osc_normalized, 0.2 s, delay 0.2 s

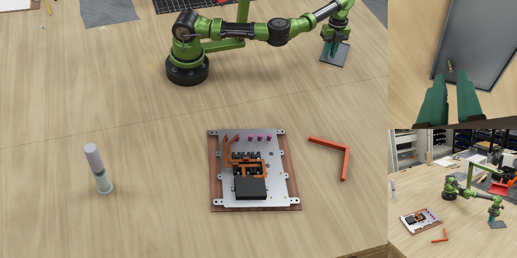R 73 563 32, 16 -3 -99, 19 98 0, 17. Camera 1047 -240 1033, -59 15 -79, 24 97 0

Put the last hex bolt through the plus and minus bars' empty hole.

[0.008, 0.004, 0.012, 0.080, 0.407, -0.006, 0.58]
